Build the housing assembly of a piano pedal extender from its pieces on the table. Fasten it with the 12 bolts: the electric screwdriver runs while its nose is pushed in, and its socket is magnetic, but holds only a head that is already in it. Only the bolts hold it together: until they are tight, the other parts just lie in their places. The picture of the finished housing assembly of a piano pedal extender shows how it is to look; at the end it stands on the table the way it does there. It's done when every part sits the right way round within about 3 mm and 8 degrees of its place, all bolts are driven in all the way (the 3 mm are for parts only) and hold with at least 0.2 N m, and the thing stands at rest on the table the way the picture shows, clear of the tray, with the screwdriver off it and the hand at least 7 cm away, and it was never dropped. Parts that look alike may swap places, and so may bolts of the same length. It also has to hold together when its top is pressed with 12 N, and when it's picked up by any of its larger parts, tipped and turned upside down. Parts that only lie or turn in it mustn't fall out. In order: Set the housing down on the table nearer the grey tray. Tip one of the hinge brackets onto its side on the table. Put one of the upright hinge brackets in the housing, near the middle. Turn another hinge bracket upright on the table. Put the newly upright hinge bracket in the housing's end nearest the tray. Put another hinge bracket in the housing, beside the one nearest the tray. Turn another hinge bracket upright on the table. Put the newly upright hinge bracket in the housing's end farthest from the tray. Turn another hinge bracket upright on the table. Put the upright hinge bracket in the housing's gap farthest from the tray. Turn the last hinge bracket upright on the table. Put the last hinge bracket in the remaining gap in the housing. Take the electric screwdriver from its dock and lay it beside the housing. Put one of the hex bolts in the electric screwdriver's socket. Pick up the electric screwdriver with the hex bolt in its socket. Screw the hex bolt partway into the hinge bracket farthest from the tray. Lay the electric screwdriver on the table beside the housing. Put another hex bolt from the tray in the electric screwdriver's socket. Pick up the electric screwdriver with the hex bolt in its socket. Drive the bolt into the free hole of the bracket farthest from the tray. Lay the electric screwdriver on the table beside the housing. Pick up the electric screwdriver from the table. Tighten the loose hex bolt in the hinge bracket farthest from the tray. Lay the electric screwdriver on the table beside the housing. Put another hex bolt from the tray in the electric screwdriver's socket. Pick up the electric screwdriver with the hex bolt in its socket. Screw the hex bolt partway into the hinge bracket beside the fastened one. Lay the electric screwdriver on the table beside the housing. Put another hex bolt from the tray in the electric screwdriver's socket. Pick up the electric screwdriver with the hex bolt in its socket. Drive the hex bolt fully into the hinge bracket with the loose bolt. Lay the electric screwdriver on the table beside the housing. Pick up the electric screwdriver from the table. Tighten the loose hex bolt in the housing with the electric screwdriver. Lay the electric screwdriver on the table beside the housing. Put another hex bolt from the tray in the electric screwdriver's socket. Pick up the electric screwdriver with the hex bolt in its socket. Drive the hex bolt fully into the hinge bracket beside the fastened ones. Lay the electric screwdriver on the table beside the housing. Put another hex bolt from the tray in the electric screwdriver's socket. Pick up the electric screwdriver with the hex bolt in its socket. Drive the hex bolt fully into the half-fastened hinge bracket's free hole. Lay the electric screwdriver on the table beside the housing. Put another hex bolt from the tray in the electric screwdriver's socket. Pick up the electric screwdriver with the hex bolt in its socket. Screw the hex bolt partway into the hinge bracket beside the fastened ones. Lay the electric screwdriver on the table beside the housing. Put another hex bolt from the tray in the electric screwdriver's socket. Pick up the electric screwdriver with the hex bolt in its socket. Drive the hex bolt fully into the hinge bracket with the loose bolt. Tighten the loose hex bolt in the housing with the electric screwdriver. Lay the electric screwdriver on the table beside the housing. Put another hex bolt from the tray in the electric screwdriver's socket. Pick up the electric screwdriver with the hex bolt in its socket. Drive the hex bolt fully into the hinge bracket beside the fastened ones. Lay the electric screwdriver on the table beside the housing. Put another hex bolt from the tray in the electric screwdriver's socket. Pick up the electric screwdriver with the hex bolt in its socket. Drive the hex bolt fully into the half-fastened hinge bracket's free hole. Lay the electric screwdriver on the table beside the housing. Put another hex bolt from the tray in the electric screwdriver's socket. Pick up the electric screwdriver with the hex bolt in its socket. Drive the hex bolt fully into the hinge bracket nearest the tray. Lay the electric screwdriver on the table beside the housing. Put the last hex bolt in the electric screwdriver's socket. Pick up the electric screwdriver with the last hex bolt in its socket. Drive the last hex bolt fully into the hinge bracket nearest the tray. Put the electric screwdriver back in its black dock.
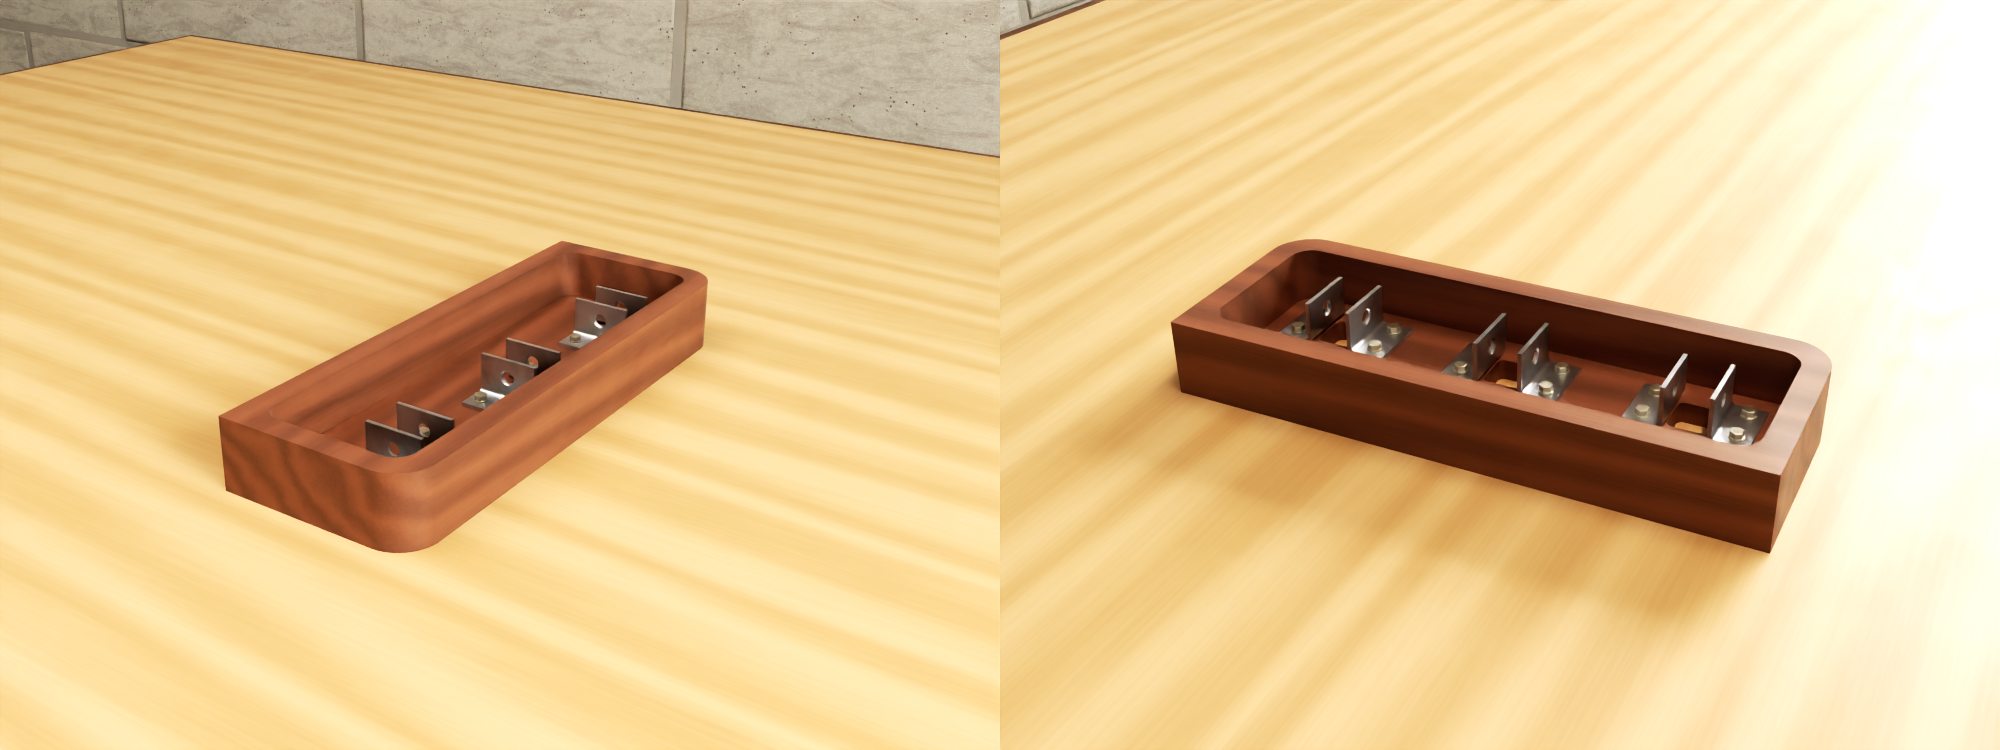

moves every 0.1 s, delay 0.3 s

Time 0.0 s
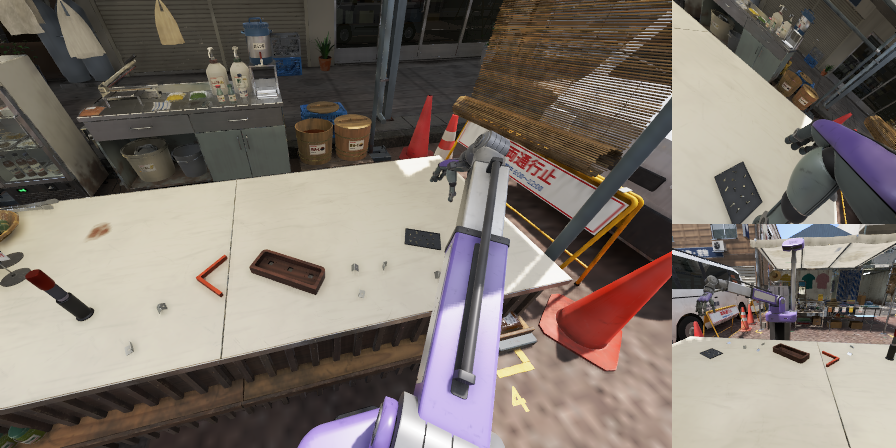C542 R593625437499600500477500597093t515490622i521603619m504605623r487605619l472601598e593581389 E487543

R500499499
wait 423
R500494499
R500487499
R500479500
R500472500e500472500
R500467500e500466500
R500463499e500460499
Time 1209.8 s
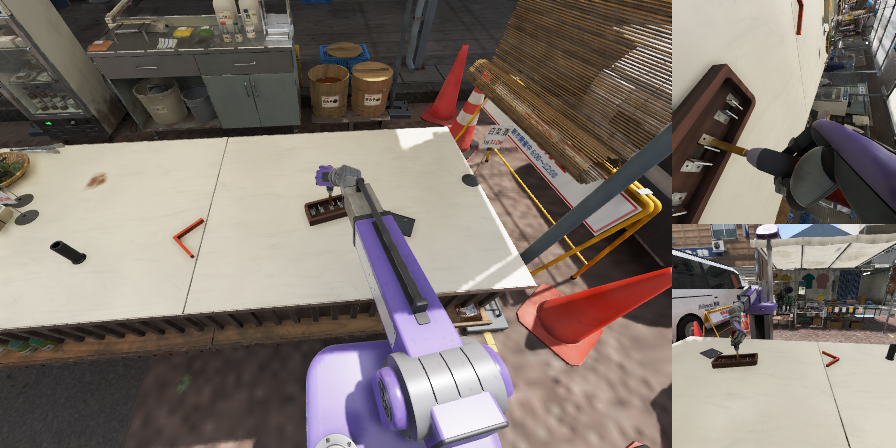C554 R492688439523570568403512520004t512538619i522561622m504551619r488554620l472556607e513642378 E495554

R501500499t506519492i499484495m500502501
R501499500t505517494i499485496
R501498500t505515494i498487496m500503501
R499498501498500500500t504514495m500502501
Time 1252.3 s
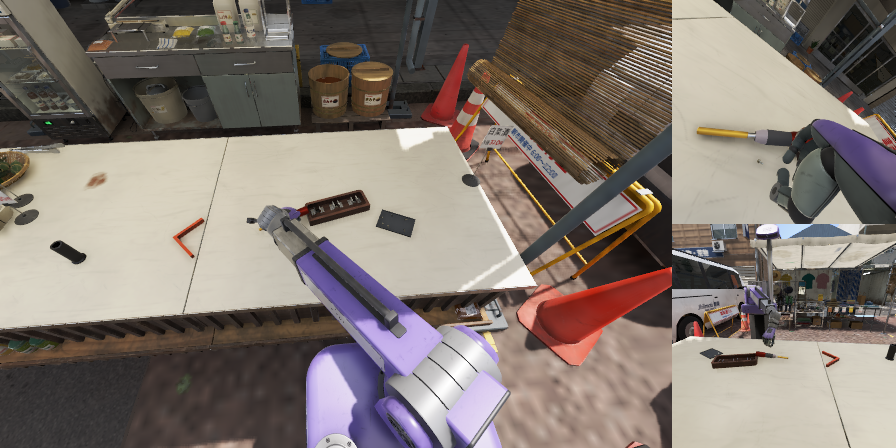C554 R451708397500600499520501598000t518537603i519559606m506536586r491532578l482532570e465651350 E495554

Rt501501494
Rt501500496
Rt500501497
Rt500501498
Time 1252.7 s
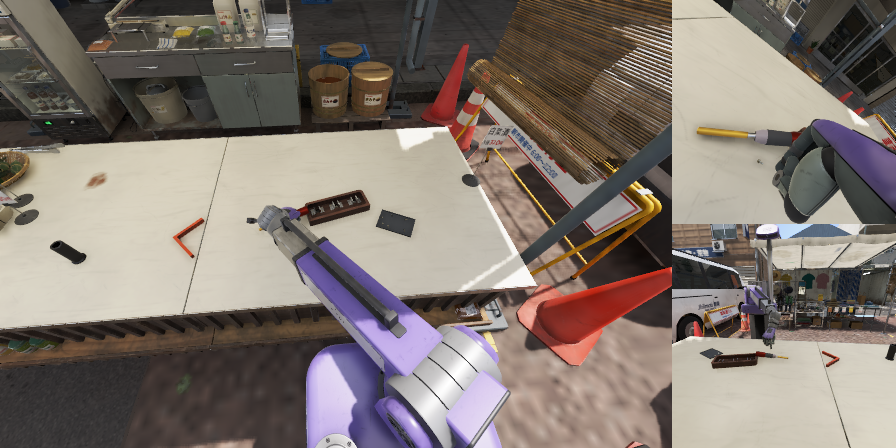C554 R451708397500600499519501598000t520545584i518551620m506536586r491532578l481532571e465651350 E495554

R500501501t500501499
R498506507
R495513514
R493522519
R493526519500500501500
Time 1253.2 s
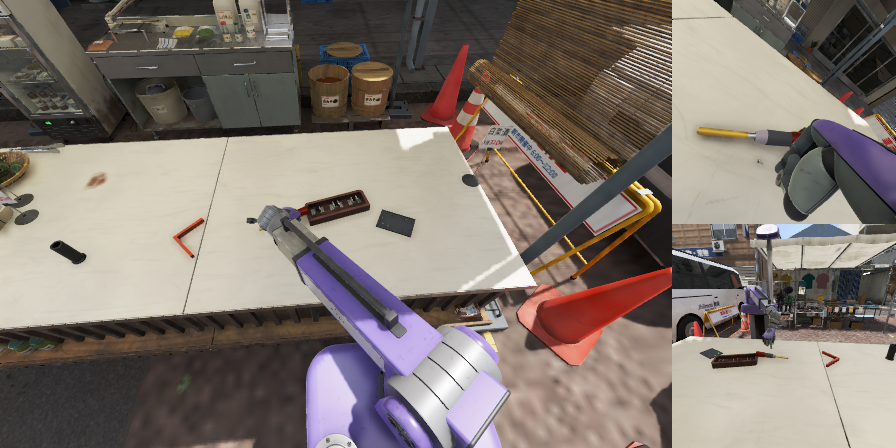C554 R451709397500600499519501598000t521545581i518550619m506536586r491532578l481532571e464651350 E495554

R495525515
R497519508
R500513501
R501506498
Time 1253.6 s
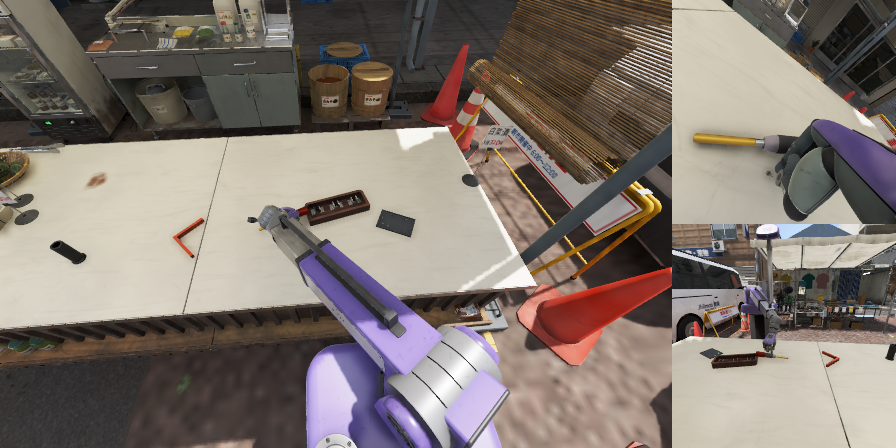C554 R448717404500600499519501598000t521544581i518550619m506536586r491532578l480532571e462658356 E495554

R501499495
R501498495
R501498495
R502499496
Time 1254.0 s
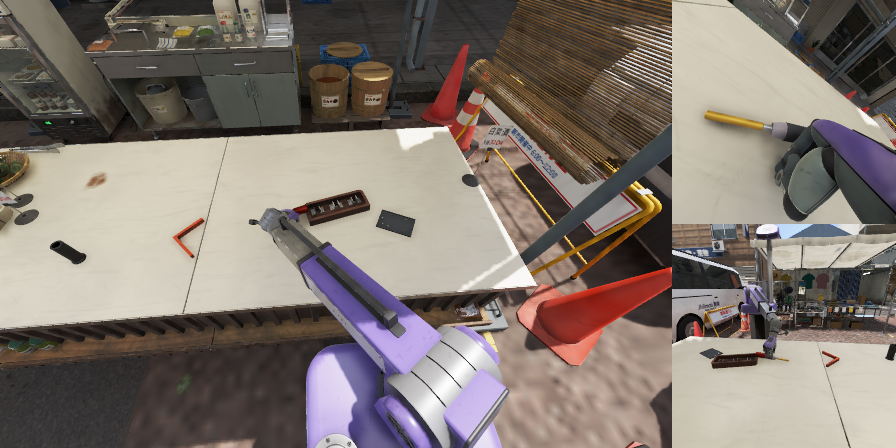C554 R447721404499600499519501598000t521544581i518550619m506536586r491532578l480532571e461663358 E495554

R502499496
R502499496
R502499495
R502499495
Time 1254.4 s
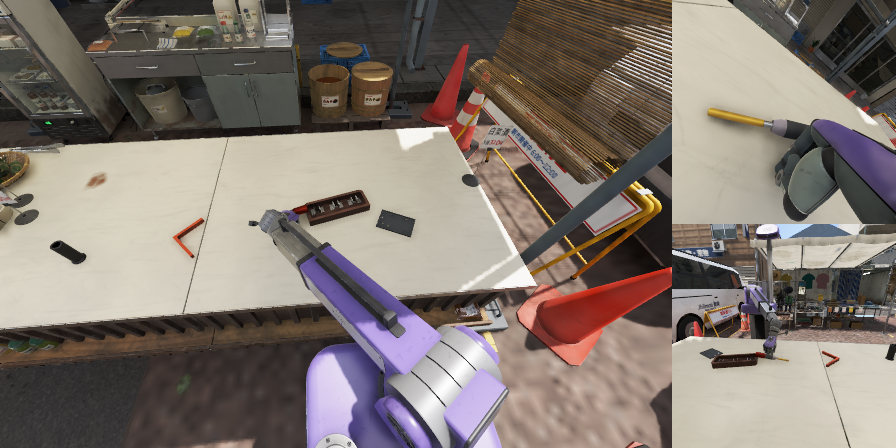C554 R448721403499600499520501598000t521544581i518550619m506536586r491532578l480532571e461662356 E495554

R501499495
R500499495
R500499495
R500499495
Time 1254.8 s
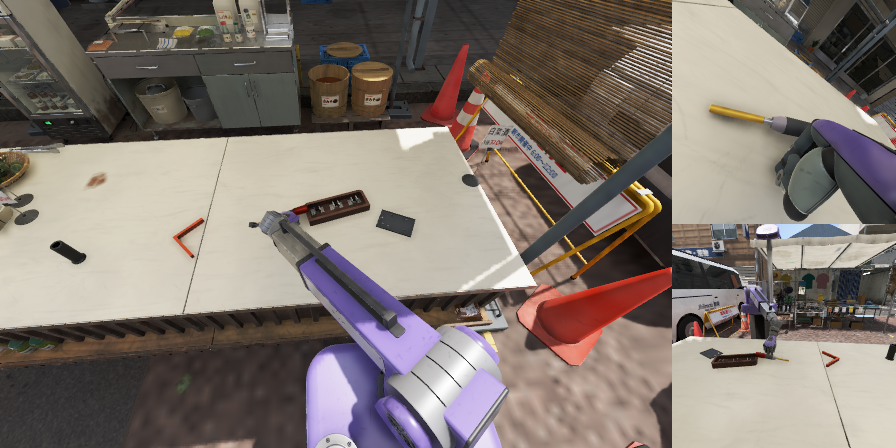C554 R448721401499600499520501598000t521544581i518550619m506536586r491532578l480532571e462662355 E495554

R501499495
R501499495
R502499495
R503498495
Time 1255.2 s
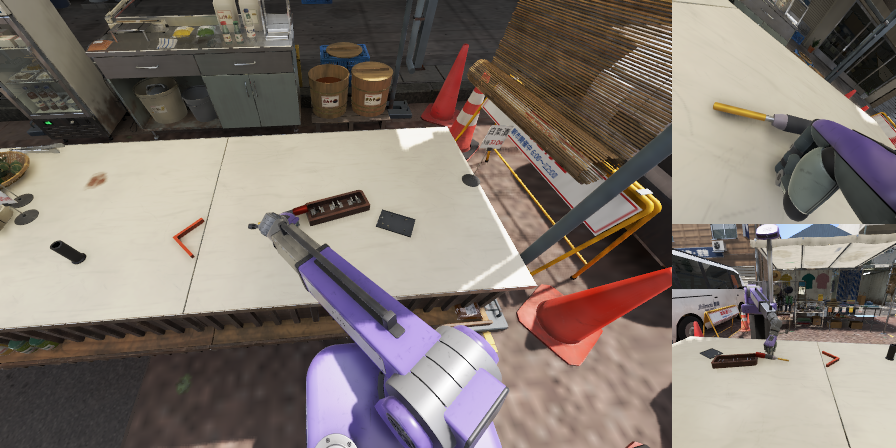C554 R448721400499600499520501598000t521544581i518550619m506536586r491532578l480532571e461662353 E495554

R507492496
R511487496
R514485494
R514486492
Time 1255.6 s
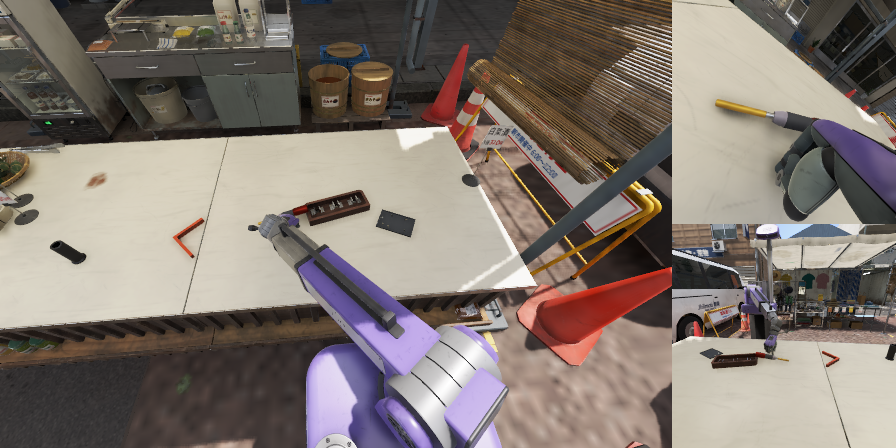C554 R448721398499600499519501598000t521544581i518550619m506536586r491532578l480532571e462662352 E495554

R514487492
R513488493
R509492496
R505496498
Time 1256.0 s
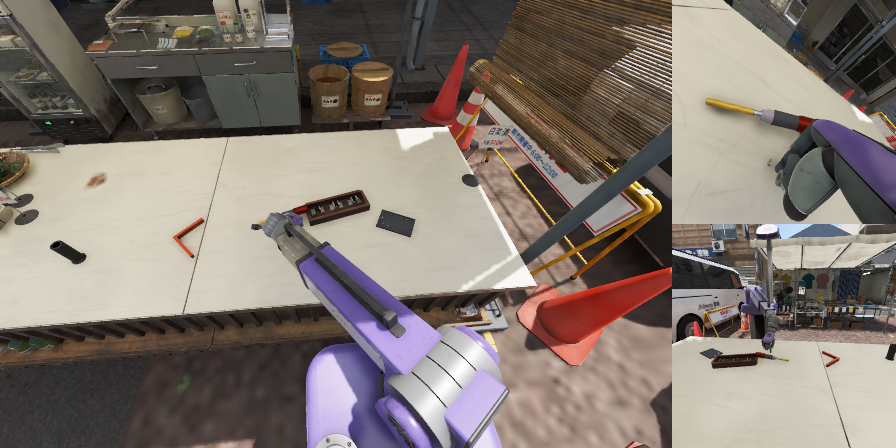C554 R453716396499600499519501598000t521544581i518550619m506536586r491532578l480532571e466658349 E495554

hold
hold
hold
hold
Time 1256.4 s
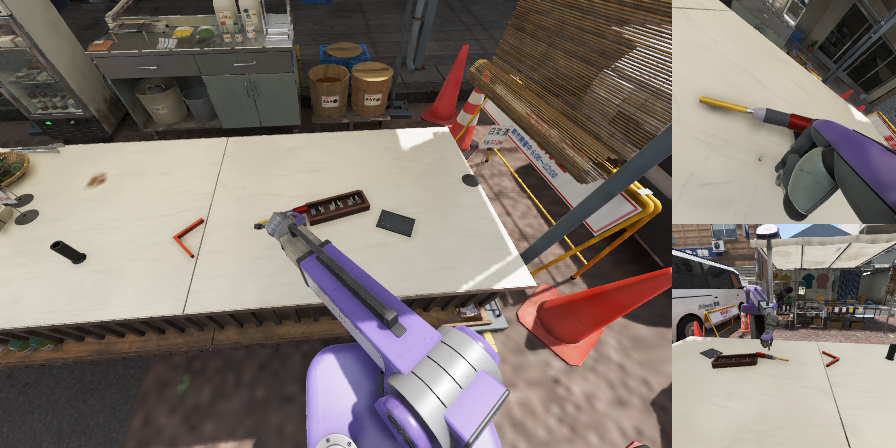C554 R456714394499600499519501598000t521544581i518550619m506536586r491532578l480532571e469655347 E495554

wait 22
Ri500501500
Rt499500507i498511503
Rt497487529i497529504
Rt495462540i498543501l501500500
Rt495449533i500539498
Ri501528495
Rt498476502l501500500
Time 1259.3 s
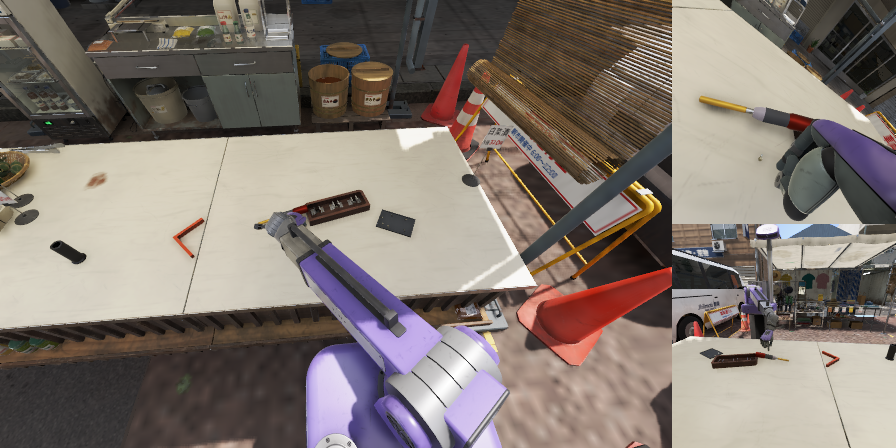C554 R456714394499600499520501598000t521544590i516561622m506536586r491532578l480532571e469655347 E495554

Rt499490499
hold
hold
Rt500501500i499499500
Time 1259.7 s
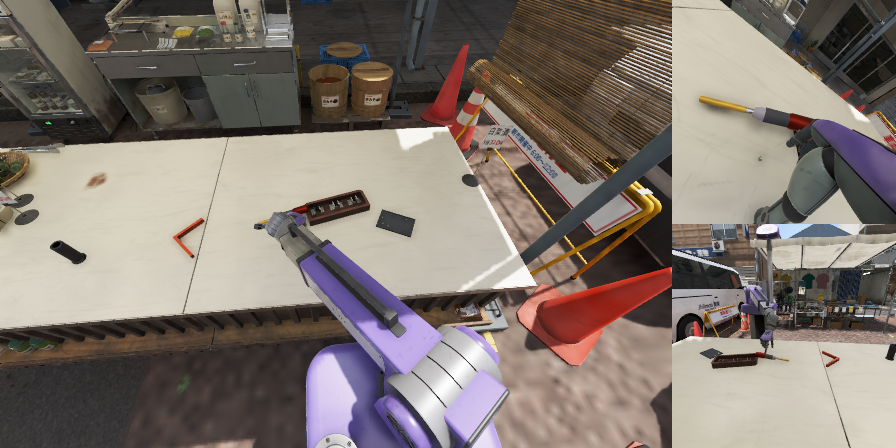C554 R456714394499600499520501598060t516495623i516602619m506536587r491531578l481532571e469655347 E495554

R499500500500506500500t500505500i499496501
R496501501500514500500t500508500i499493502
R494503502500524500500t500510500i500491503
R494504502500531500500t500510499i500491502
R495505502499536500500t500510495i500491498
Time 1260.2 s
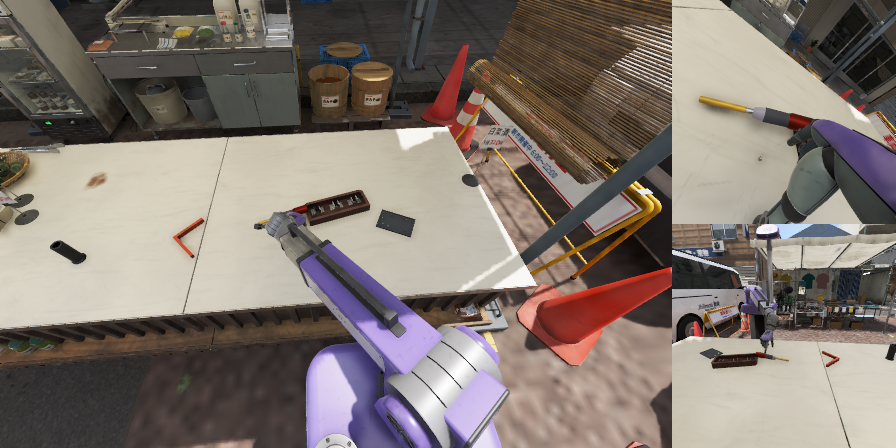C554 R456714394499600499521501598063t515492622i515602619m506536587r491531578l481532571e469655348 E495554

R495505502499538499500t500511488i500491493
R495506502499540499500t500510487i500490488
R496505501500540499500t501510489i501490486
R496506500500540500500t501509493i501490490
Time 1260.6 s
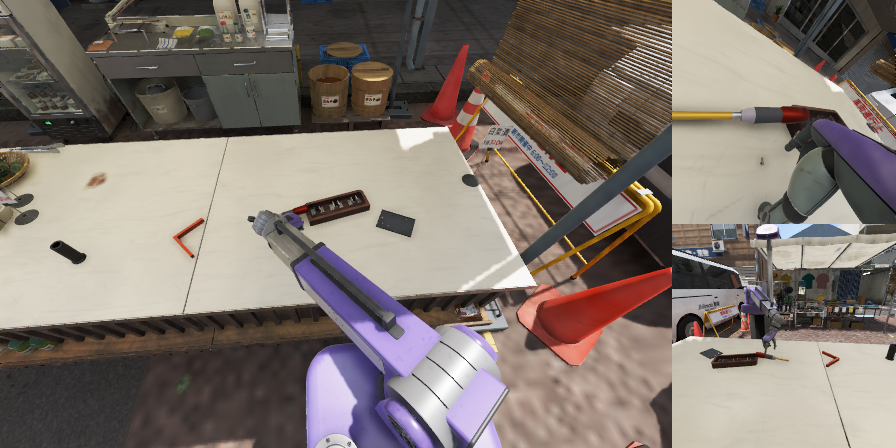C554 R453715395499600499555501583045t515504621i515591621m506536587r491531578l481532571e458657352 E495554

R496506500500539500500t502510495i502490495
R495506501499538500500t501510497i501490498
R495506502499535500500t501511498i501491499
R496506502499529500500t500510499i501490499
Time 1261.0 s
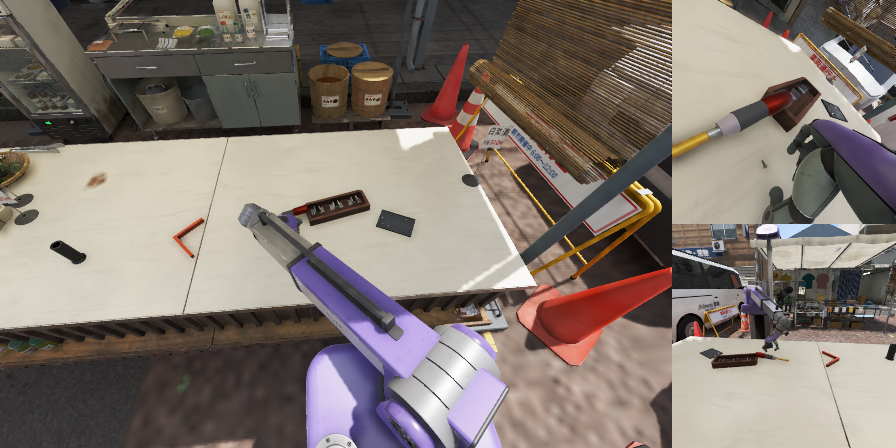C554 R452718395499600500589501545025t516517607i516578607m506536587r491531578l481532571e445660361 E495554

R497506502499522500500t501508499
R498503501499512500500
R499501500t500503500
Rt500497499i501495498m500500499r500499499l501500499
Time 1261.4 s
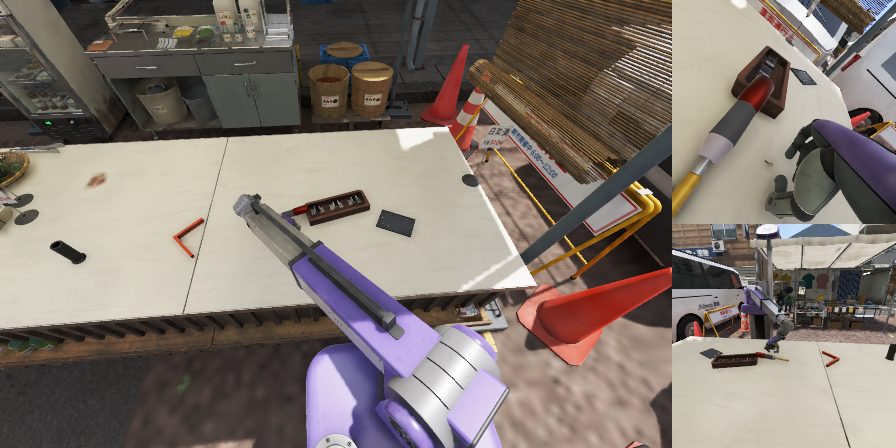C554 R449720396499600500600501501007t517529604i518567605m506536586r491531578l481532571e438663374 E495554

Rt500504497i502488494m500499496r500499496l502499497
Rt502512493i504482489m500498496l502499496
Rt502514494i503487492m500498496r500499496l502499496
Rt499498503i498508505m500501503r500501502l500501502
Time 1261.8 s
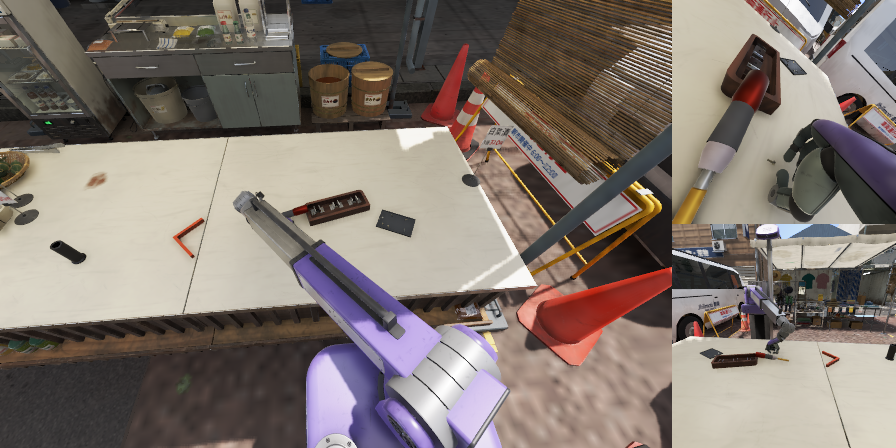C554 R449721396500600499600500490000t518534604i518562604m506536586r491531578l481532571e437664377 E495554

Rt499496504i498510506m500501503l500501502
hold
Rm500501502l500501502
hold
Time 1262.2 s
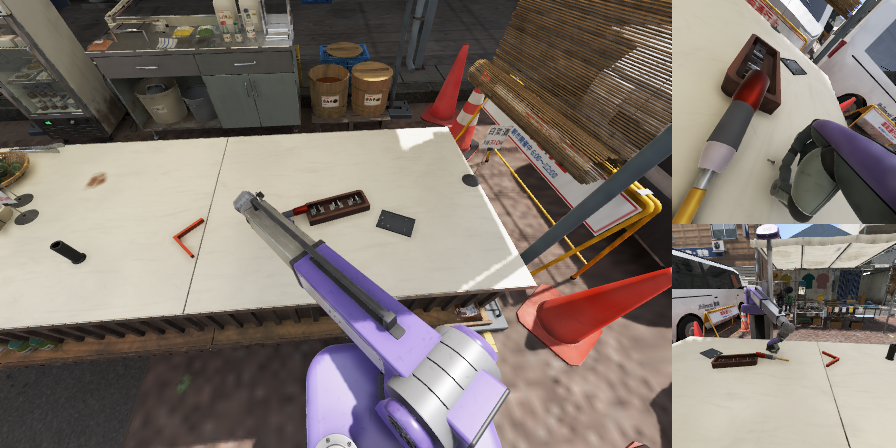C554 R449721396500600499600500490000t518540601i520551599m506534583r492530575l482531567e437664377 E495554

hold
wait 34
R502500502500501500500
R504501506
R505503510500502500500
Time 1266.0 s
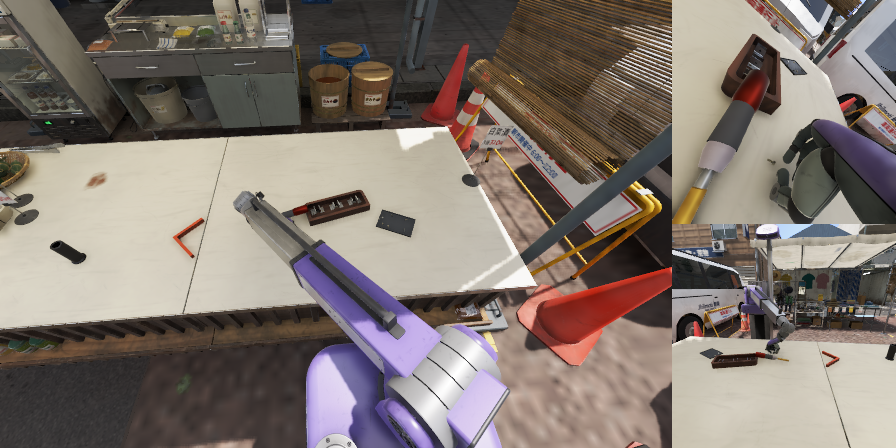C554 R449721396500600499600500490000t517536604i519560604m506536587r491532578l482532570e437664377 E495554

R505503512
R504504509500502500500
R503505505
R502506501
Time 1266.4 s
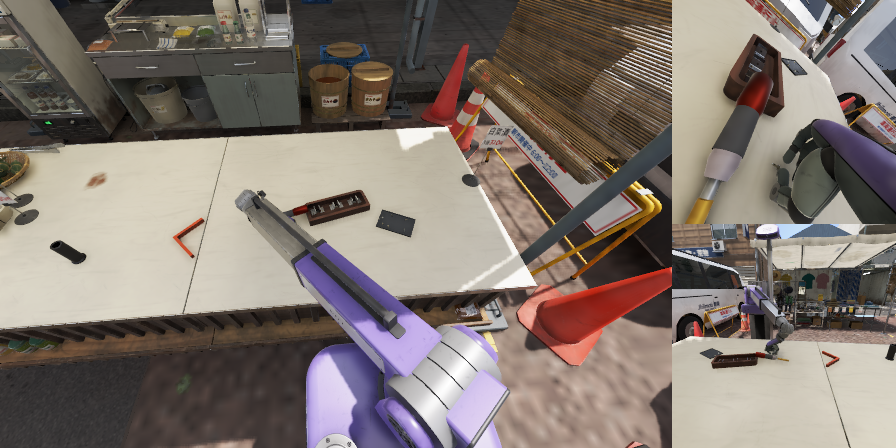C554 R450722399500600499599500489000t517536604i519560604m506536587r491532578l482532570e437665379 E495554

R501505499
R501503499
hold
hold
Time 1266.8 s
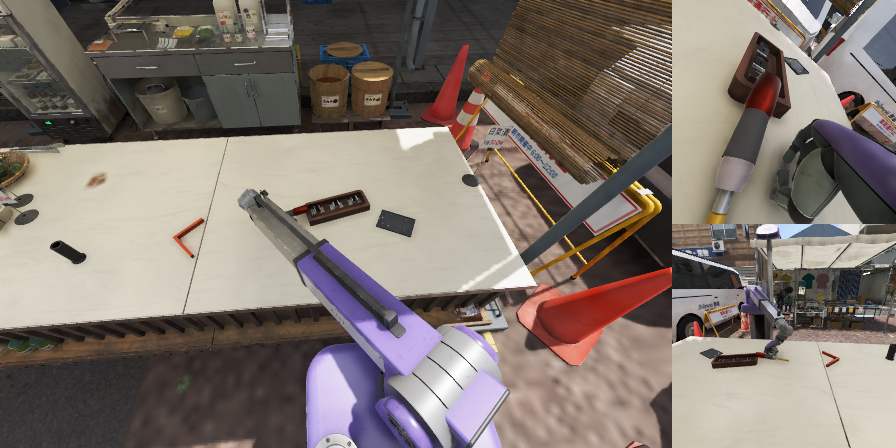C554 R450725401500600499599500487000t517536604i519560604m506536587r491532578l482532570e438667382 E495554

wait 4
Ri499501501
hold
hold
Ri499501502
hold
Rt500501500i500499501
Rt500503499i500498499m500500499r500499499
Rt501505498i501496498m500498496r500499496l501499497
Rt501506497i501494497l502499496
Rt501505497m500498496r500499496
Rt500505498i500496498m500498496r500499496l502500496
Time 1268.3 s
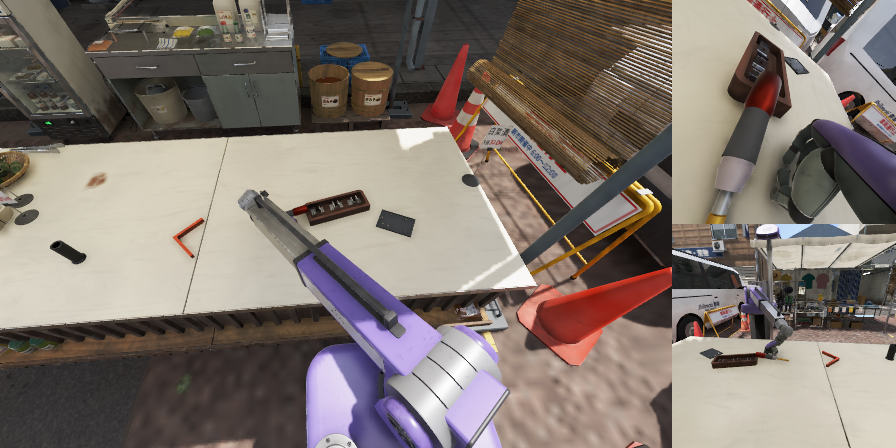C554 R450725401500600499599500487000t517537604i519559603m506536586r492531578l482532570e438668382 E495554

Rt500502500i500499500m500498496r500499496l501499496
Rt500504499i500497499m500499496r500499496
Rm500499496r500499496l501499496
R501500499t501504498i501496498m500499496r500499496l501500496
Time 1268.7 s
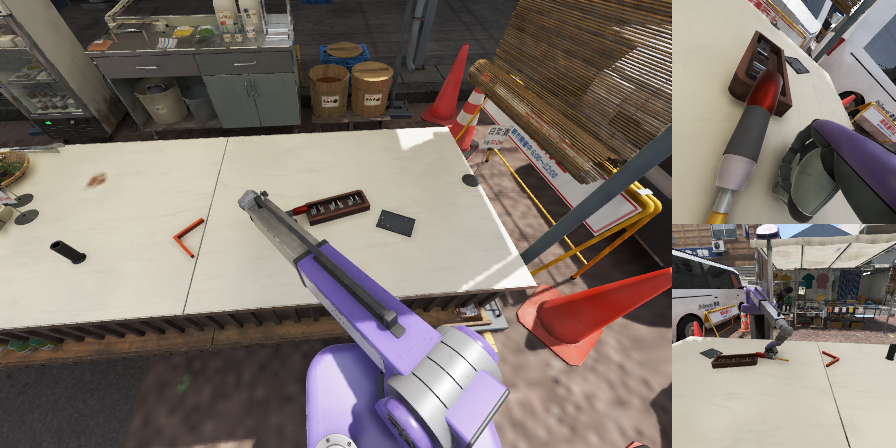C554 R450726401500600499599500487000t518542602i520554602m507533581r492530573l483531565e438668382 E495554

Rm500499496r500499496
Rt501505498i501496498m500499496r500499496l500500498
Rt500505498m500500496r500500496l500500498
Rr500500496
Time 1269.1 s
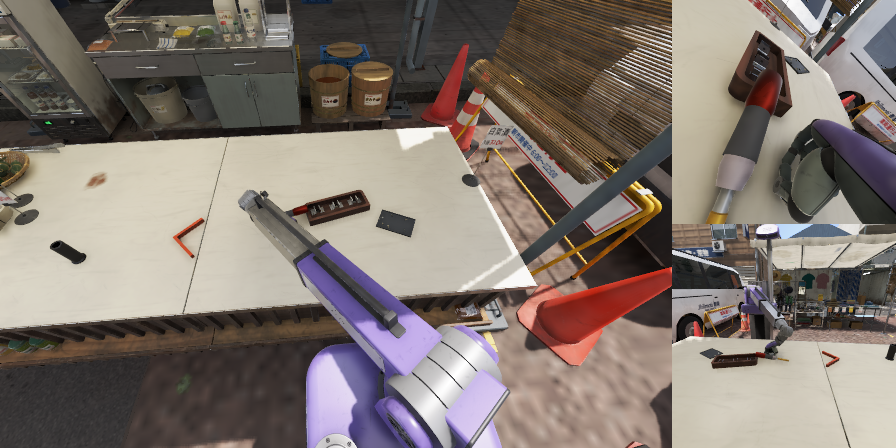C554 R450726401500600499599500487000t518543602i520554602m507532576r492529569l484530560e438668382 E495554

Rm500501498l500501499
Rm500501498r500500497
hold
R500497500t500503498i500497498
R500494500
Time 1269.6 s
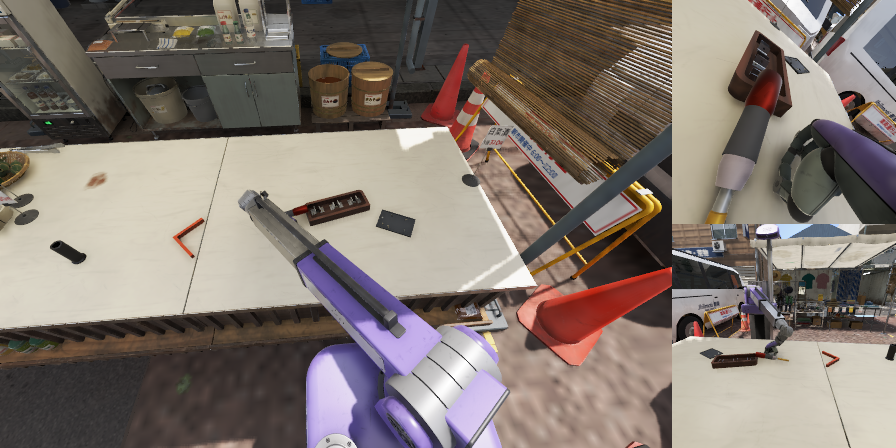C554 R450726401500600499599500487000t518543603i520554602m507532571r492529565l483531557e438668382 E495554

R499490499
R499488496t500502499i500498499l501500501
R498488493m500500501r499501500l501500502
R498490490m500500502
R498494492l501500503
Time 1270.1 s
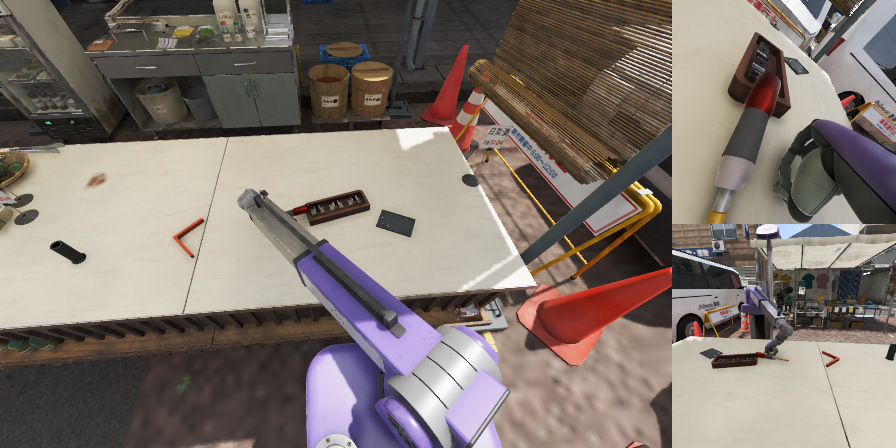C554 R450724401500600499599500487000t518543603i520554602m507533570r492529564l483531556e438666382 E495554

Rm500500502r500501500
Rm500500502
Rl501500502
hold
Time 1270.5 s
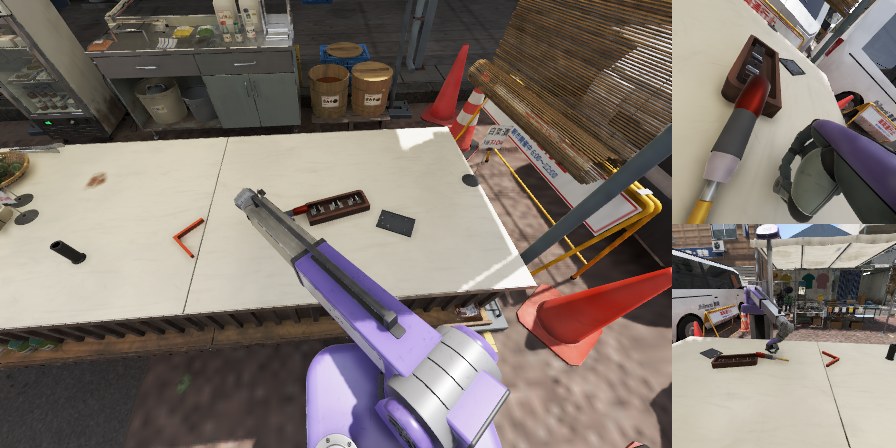C554 R449721398500600499599500487000t518543603i520554602m507533572r492529565l483531558e437663379 E495554

Rm500500501r499500500l500500502
hold
R496497500500495500500
R489495500500487500500r500500499
R482495500499478499500
R478496500499470499500
R477497501499465498500
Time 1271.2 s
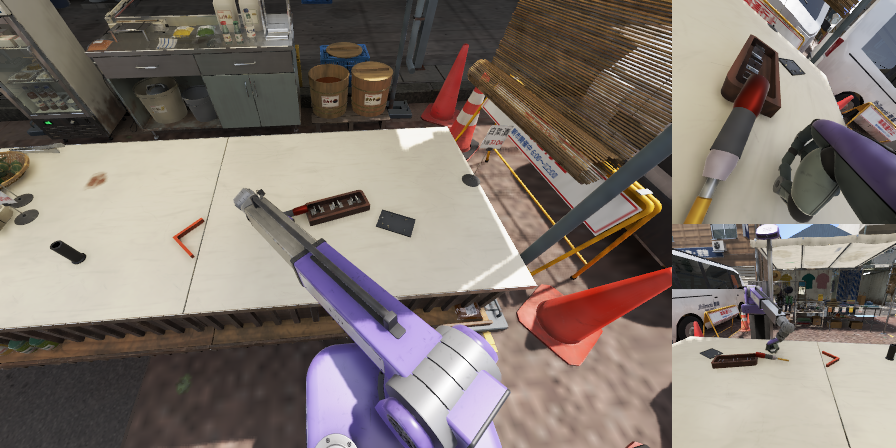C554 R449720398500600499599500489000t518543603i520554602m507532574r492530567l483531559e436663379 E495554

R478497501500463498500m500501501
R478497501500461498500
R479497500500461498500
R480498500500461499500
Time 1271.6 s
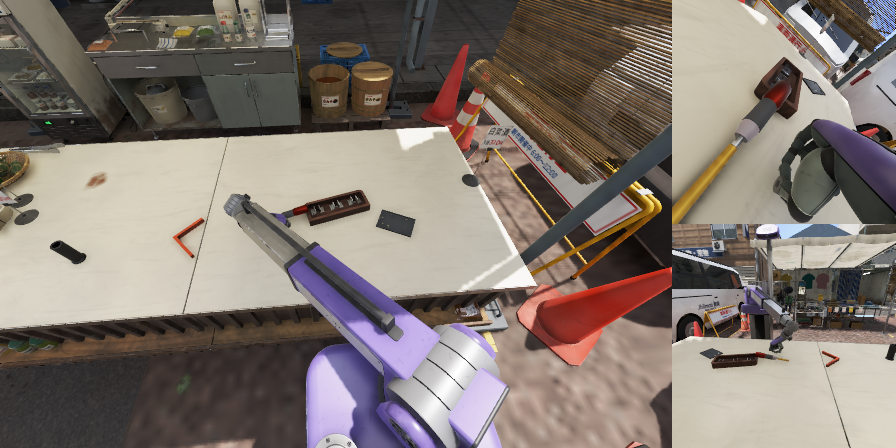C554 R441719398502600497597499524000t518543603i520554602m507532574r492530567l483531560e431662372 E495554

R480498500501461499500
R481499500501461499500
R481500500501461498500
R480501501501460499500
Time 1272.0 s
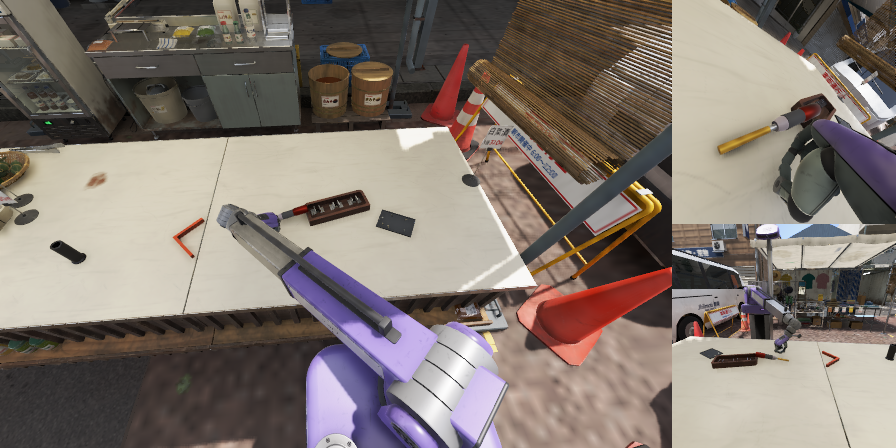C554 R433719399506600498573497568000t518543603i520554602m507533575r492530567l483531560e430662361 E495554

R479501501502460499500
R479503501502462500500
R479506500502466500500
R482509500502472500500
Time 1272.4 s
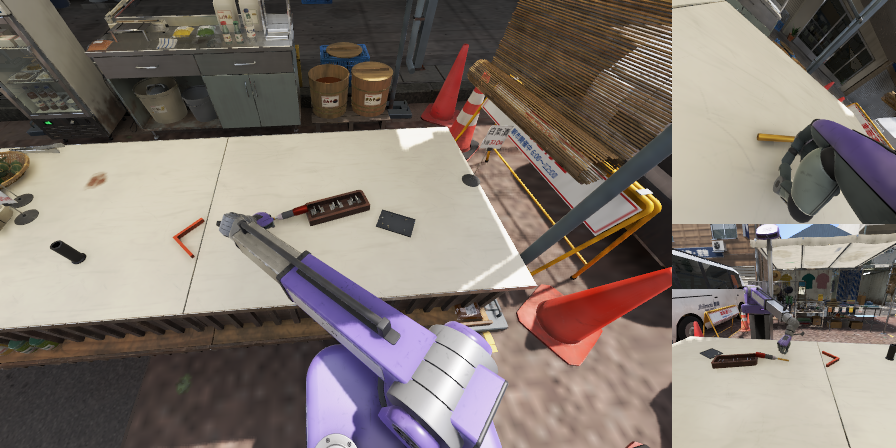C554 R425719399508600502531495595000t518543603i520554602m507533575r492530567l483531560e434662354 E495554

R486510500502479500500
R491508500501487501500
hold
hold
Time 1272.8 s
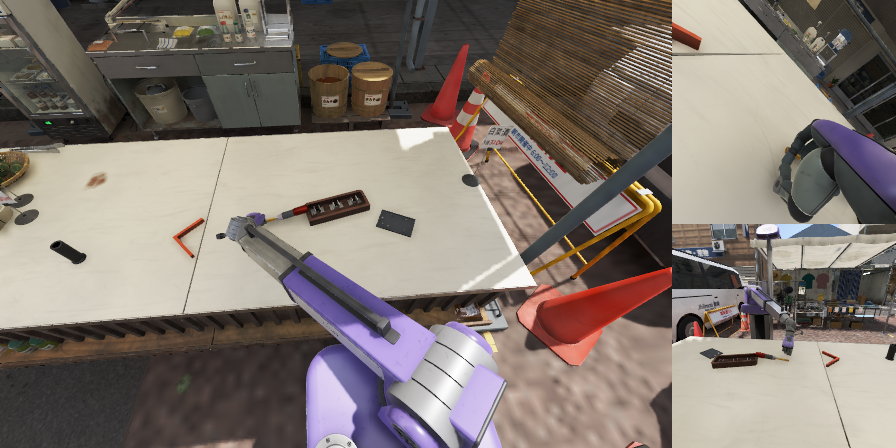C554 R417721400508599508486493599000t518543603i520554602m507533575r492530567l483531560e438665353 E495554

hold
hold
hold
R501499500
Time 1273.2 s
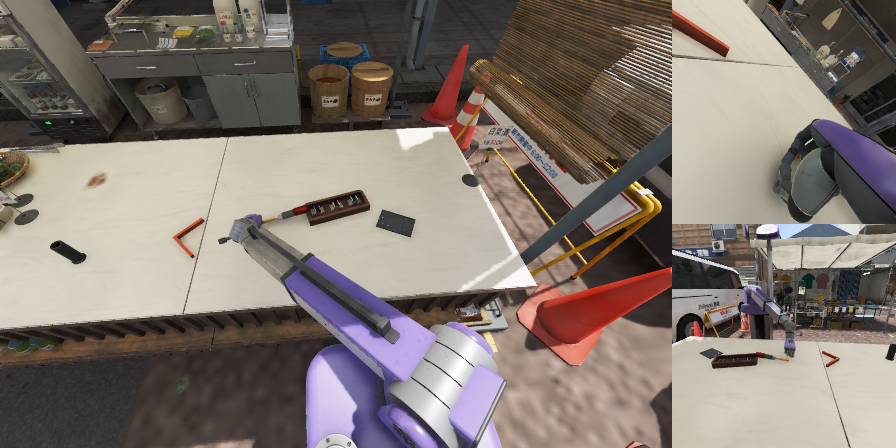C554 R414724400506599509475492596000t518543603i520554602m507533575r492530567l483531560e439667353 E495554

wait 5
R502496499
R505491499
R510488500
R516488502
R521491504
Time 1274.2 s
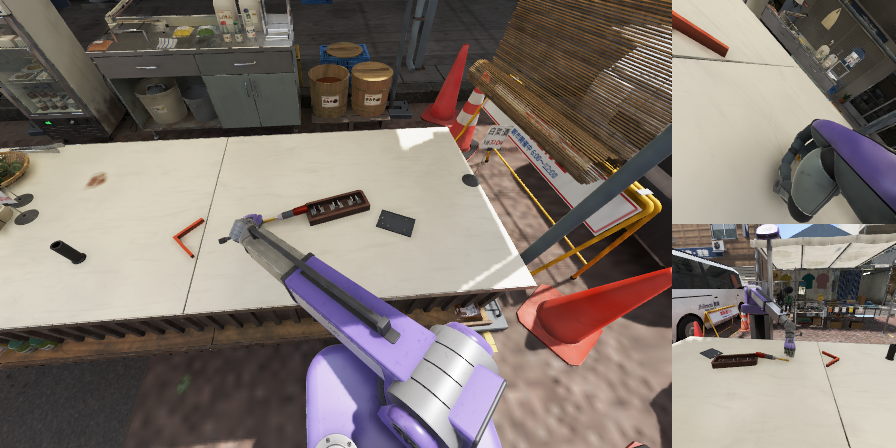C554 R415723400506599509475492596000t518543603i520554602m507533575r492530567l483531560e440667353 E495554

R523494506
R520496505
hold
hold
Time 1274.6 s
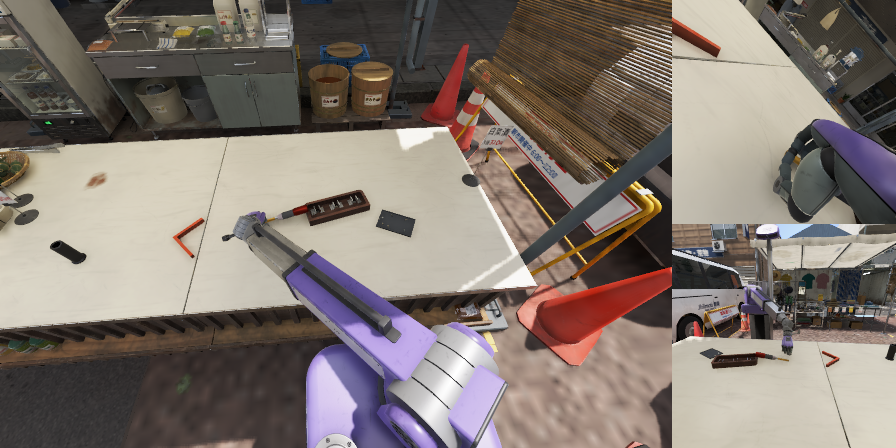C554 R419720401506599509475492596000t518543603i520554602m507533575r492530567l483531560e444664353 E495554

R501499500
hold
hold
hold
hold
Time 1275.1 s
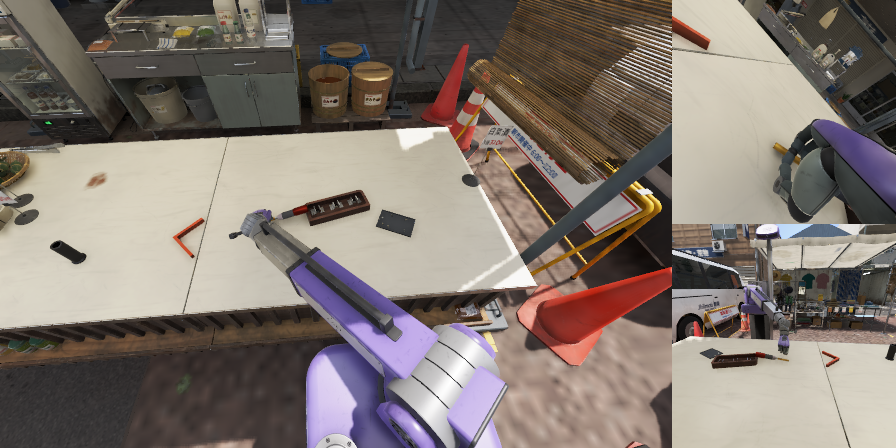C554 R424719402506599509475492596000t518543603i520554602m507533575r492530567l483531560e449663354 E495554

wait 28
Rt499502499
hold
hold
Rt500502499
hold
hold
hold
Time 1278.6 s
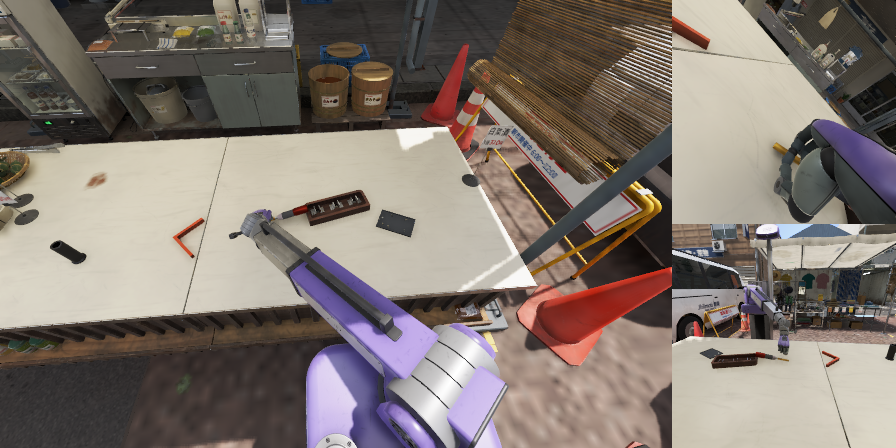C554 R424719402506599509475492596000t517543603i520554603m507533575r492530567l483531560e449663354 E495554

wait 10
Rt501502499
hold
hold
hold
hold
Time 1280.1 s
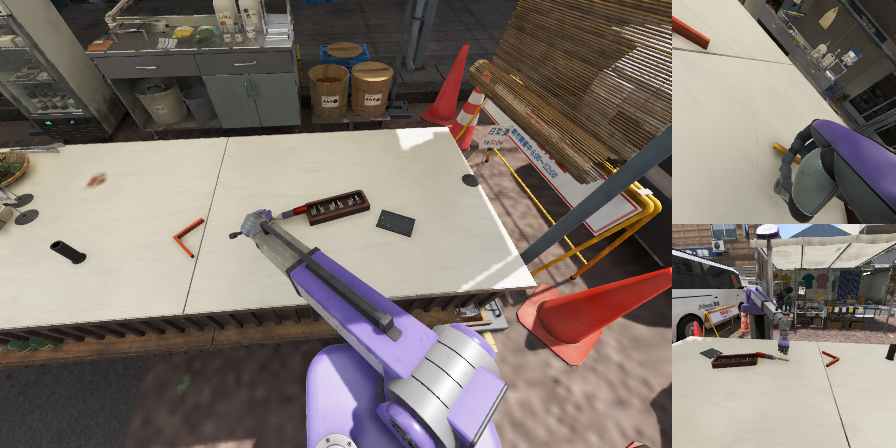C554 R424719402506599509475492596000t517543603i520554603m507533575r492530567l483531560e449663354 E495554

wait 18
R497499503500501500500
R493499508500503500500
R489499511500504500500
R488499512500504500500
R488499511500504500500
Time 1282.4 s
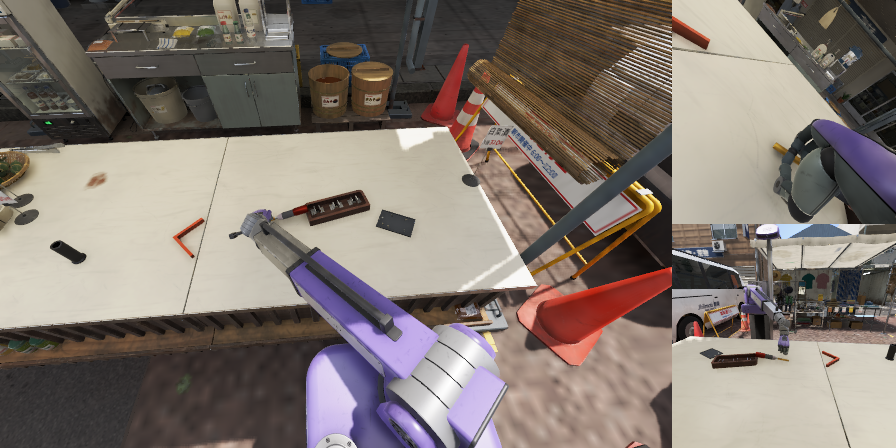C554 R424719403506599509475492597000t518543603i520554603m507533575r492530567l483531560e448663354 E495554

R489499511500504500500
R486501507
R483504503
R487509501
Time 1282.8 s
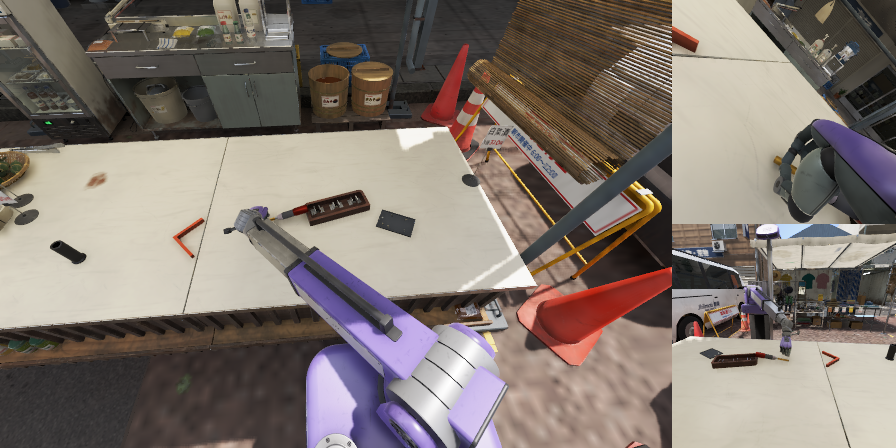C554 R419719407506599509480493598000t518543603i520554603m507533575r492530567l483531560e442663359 E495554

R495514502
R502514503
R505509502
R504503501
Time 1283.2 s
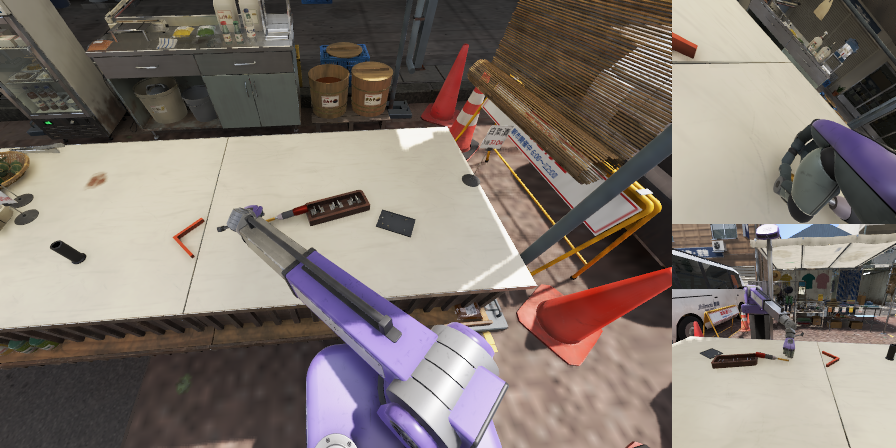C554 R414721409507599509483493598000t518543603i520554603m507533575r492530567l483531560e436665361 E495554

R502499500
R501498499
hold
hold
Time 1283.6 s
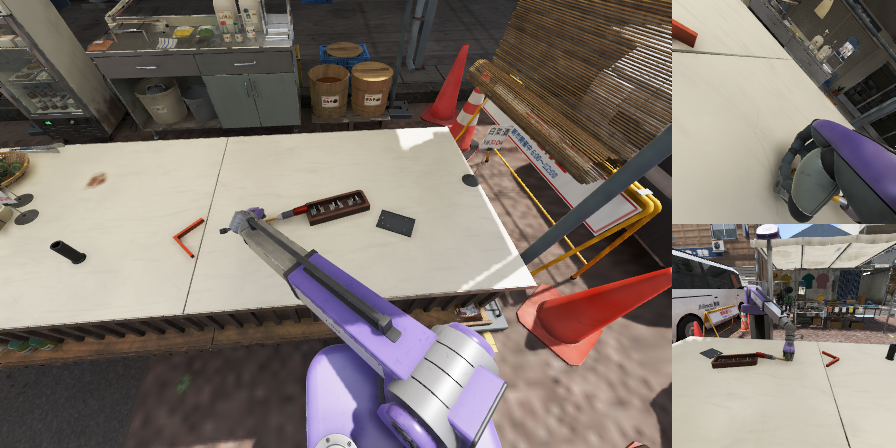C554 R415725410507599509483493598000t518543603i520554603m507533575r492530567l483531560e437669362 E495554

hold
R501499500
R502499500
R503499500
R503499500
hold
R502499501500499501500
